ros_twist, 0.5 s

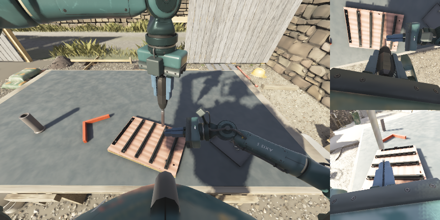R 407 -11 112, 14 96 -25, 99 -15 -1, 2. L 413 7 297, 1 0 -100, -45 -89 0, 30. Base. Head 0 43. Camera 112 0 509, 73 0 -68, 0 -100 0

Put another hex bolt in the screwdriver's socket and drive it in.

right_twist: {linear: {x: -0.003, y: 0.000, z: 0.003}, angular: {x: 0.03, y: -0.01, z: 0.00}}
right_gripper: {position: 0.000}
left_twist: {linear: {x: -0.011, y: -0.008, z: -0.027}, angular: {x: 0.00, y: 0.01, z: 0.00}}
left_gripper: {position: 0.000}
cmd_vel: {linear: {x: 0.000, y: 0.000}, angular: {z: 0.000}}
head: {pan: 0.00, tilt: 0.00}
